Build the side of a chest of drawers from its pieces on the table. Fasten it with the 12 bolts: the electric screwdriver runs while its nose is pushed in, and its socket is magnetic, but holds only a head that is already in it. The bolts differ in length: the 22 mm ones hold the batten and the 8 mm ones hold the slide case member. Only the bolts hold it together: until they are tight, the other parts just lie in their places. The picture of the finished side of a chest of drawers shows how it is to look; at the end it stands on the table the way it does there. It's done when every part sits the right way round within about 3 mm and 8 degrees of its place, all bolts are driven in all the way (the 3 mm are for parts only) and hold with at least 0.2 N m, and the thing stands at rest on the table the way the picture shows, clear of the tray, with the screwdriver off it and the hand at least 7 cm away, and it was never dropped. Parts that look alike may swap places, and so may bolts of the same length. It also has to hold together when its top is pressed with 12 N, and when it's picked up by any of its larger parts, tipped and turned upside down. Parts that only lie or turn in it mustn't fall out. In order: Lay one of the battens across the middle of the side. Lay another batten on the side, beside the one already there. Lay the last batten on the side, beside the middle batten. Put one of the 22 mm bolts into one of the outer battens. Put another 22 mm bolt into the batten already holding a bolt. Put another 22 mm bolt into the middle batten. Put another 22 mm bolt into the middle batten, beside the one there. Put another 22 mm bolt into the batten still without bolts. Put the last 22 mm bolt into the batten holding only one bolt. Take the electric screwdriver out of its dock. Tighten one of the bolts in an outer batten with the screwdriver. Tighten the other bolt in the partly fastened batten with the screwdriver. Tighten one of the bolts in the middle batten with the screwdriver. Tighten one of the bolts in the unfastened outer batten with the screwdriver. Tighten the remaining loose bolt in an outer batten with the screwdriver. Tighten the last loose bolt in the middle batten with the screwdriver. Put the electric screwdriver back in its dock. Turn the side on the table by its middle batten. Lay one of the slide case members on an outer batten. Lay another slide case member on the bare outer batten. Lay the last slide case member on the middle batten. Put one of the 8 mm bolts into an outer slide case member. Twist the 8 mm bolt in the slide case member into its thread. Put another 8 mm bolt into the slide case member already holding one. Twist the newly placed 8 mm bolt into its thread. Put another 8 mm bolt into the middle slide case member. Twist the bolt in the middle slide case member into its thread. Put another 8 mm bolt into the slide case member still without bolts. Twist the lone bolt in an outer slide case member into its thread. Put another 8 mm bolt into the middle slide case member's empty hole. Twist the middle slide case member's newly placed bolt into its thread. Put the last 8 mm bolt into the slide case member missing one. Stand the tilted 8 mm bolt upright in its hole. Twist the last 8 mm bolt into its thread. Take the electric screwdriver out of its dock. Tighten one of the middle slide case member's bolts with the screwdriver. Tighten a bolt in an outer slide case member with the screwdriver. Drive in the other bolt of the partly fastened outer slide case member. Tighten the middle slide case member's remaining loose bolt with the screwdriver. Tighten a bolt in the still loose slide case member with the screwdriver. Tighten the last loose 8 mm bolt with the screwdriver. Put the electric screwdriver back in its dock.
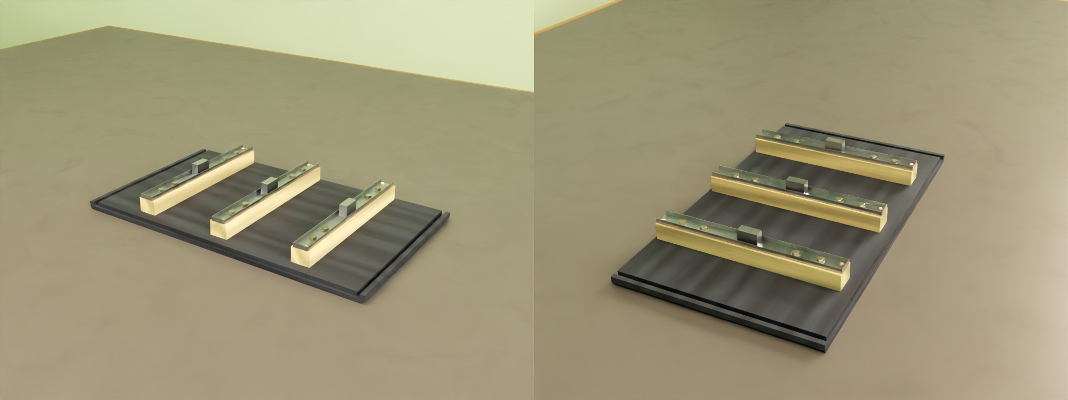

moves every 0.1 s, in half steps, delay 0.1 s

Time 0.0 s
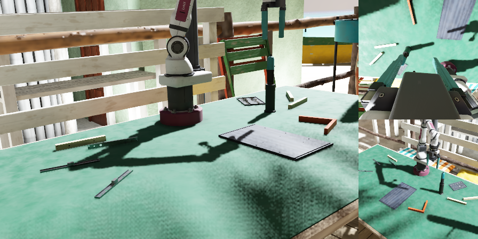C515 R587522606500600499420499440080

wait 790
R502504504500502500492
R511512511500508502500
R520524520500518502476
R531540531498528502500
